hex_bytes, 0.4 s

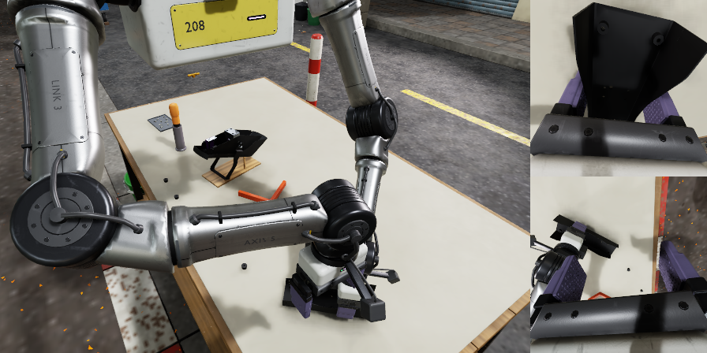R 102 489 330, 0 100 0, -85 0 -53, 94. L 202 759 483, 0 100 0, -17 0 -98, 66. Base. Camera 788, 0 61 80, 100 0 0

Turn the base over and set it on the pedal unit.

8008008008008008000007ED80D506800800800667800800800
